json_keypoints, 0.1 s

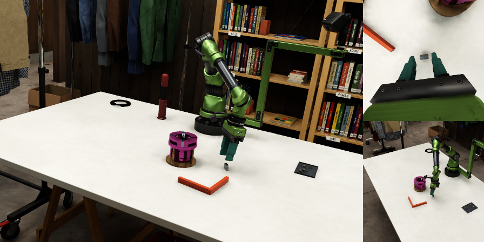R 383 216 62, 10 -10 -99, -71 -71 0, 41. Camera 1676 620 633, -86 -40 -32, -45 89 9
{"arm": {"points": [371.2, 227.6, 180.7, 405.1, 237.7, 62.1, 361.8, 194.4, 61.8]}}

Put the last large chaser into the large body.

{"arm": {"points": [369.3, 230.4, 179.7, 404.9, 238.0, 61.3, 361.6, 194.7, 61.4]}}
